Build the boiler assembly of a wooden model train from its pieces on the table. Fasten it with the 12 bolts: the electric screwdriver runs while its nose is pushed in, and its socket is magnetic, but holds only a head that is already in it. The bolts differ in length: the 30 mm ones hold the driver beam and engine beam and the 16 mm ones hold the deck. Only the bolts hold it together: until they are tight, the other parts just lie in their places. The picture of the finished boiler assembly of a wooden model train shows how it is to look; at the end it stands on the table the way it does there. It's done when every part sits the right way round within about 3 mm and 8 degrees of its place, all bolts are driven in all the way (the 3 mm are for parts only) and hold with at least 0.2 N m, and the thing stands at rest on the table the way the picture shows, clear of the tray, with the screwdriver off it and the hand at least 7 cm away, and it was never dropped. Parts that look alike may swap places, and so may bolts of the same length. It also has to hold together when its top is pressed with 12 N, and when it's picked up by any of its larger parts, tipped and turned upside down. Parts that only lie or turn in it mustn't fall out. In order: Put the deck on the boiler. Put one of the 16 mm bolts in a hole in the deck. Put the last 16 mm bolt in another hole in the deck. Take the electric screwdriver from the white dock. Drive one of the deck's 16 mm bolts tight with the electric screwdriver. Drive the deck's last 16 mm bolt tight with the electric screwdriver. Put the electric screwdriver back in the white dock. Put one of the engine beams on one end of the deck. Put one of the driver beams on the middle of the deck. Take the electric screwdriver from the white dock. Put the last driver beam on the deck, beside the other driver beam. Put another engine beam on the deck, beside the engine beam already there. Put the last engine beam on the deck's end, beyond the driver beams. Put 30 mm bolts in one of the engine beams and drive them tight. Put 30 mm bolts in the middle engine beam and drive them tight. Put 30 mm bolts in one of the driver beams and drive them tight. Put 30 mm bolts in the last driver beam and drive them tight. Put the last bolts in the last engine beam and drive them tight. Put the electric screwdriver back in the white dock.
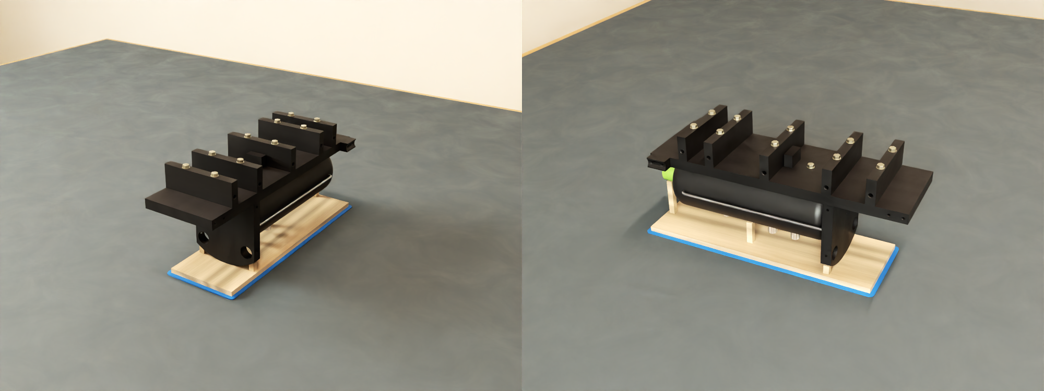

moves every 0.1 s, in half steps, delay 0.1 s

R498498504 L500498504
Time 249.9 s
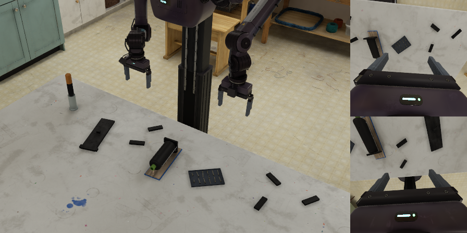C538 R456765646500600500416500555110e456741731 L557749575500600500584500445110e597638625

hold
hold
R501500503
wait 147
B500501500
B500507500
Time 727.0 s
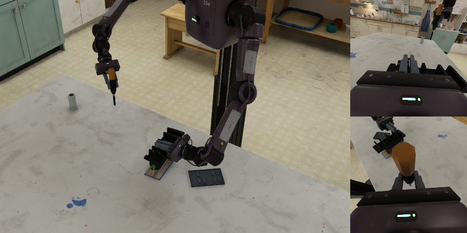C538 R426780659531565430409500459028e442700765 L479804586411506544544497590006e568741596

L504510502
L504508502500500500506
L502504501
hold
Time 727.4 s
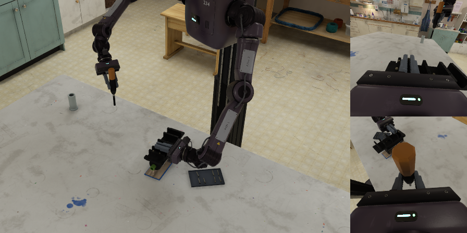C538 R426780659531565430409500459028e442700765 L479806586411506545544497590006e565739595

hold
L504496502
hold
hold
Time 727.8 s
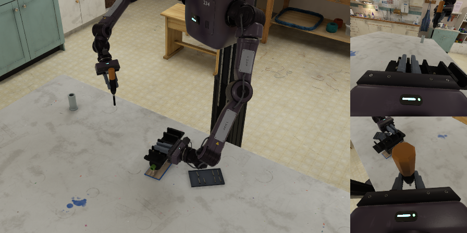C538 R426780659531565430409500459028e442700765 L479806586411506545544497590012e565739595

hold
hold
hold
hold
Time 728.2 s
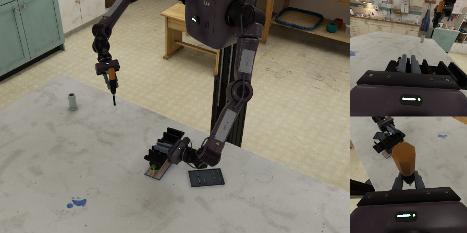C538 R426780659531565430409500459028e442700765 L479806586411506545544497590012e565739595

hold
hold
hold
hold
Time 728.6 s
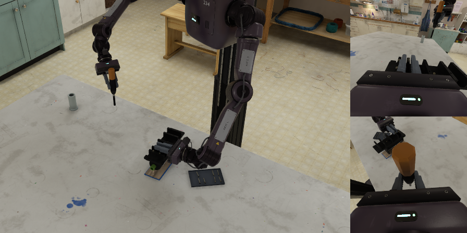C538 R426780659531565430409500459028e442700765 L479806586411506545544497590012e565739595

hold
hold
hold
hold
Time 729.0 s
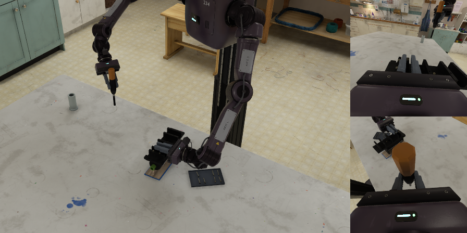C538 R426780659531565430409500459028e442700765 L479806586411506545544497590012e565739595

hold
hold
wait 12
L510488498
L520476494
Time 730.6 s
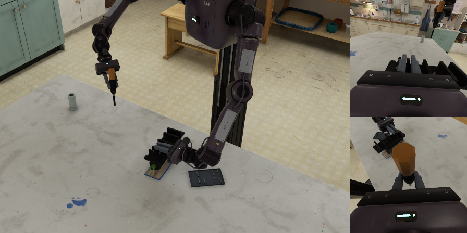C538 R426780659531565430409500459028e442700765 L479806586411506545545497589012e566740595

L530464491493500501500e567518516
L534454491484502502500
L534460491466504503500
L527482494447506507500
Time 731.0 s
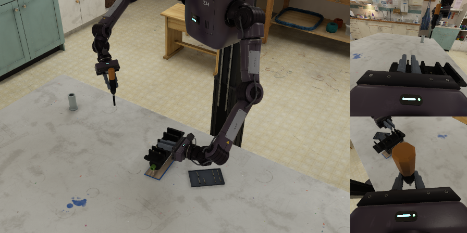C538 R426780659531565430409500459028e442700765 L485799584411510544545506589012e583744600

L521498498438510507500
L518502499436512507500
L520504500436516507500
L522504499436520507500
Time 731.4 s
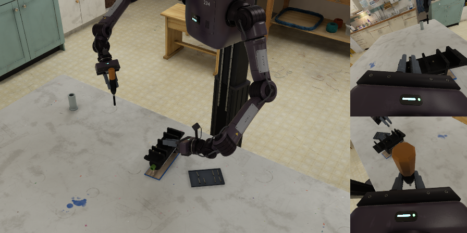C538 R425780659531565430409500459028e442700765 L489798583414527543550547572012e594742601

L524504500436522507500
L524506500434524506500
L525510498432530505500
L526512496430536504500
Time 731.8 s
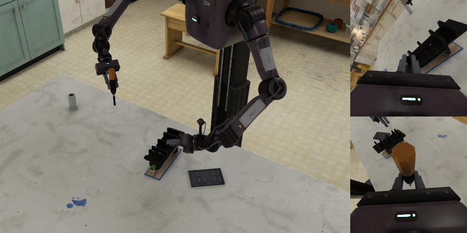C538 R426780659531565430409500459028e442700765 L494800582420544540557577530012e602737599

L528514497430540504500
L528516497433542503500
L528518495434544501500
L528516495436548500500
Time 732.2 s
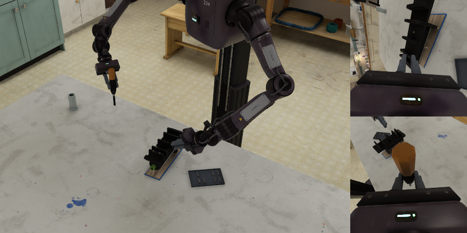C538 R426780659531565430409500459028e442700765 L499804581430562535554578470012e607730593

L528516497439552499500
L528516497442554498500
L528516497444558497500
L529516498448560494500
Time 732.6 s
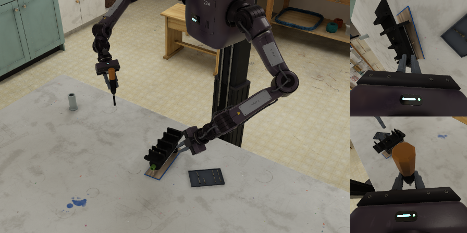C538 R426780659531565430409500459028e442700765 L505808580443577528532552421012e608724588

L529516498450562493500
L530516496451564492500
L530518496456566491500
L528520497461566489500
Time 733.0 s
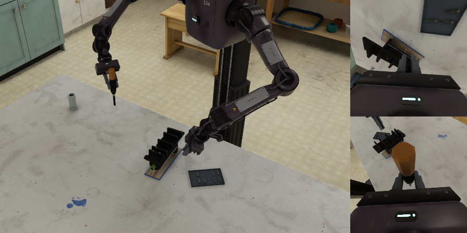C538 R426780659531565430409500459028e442700765 L511812579460589520489517402012e605720584

L528520497465566489500
L528520497469564486500
L526522496473562486500
L523522497476562485500
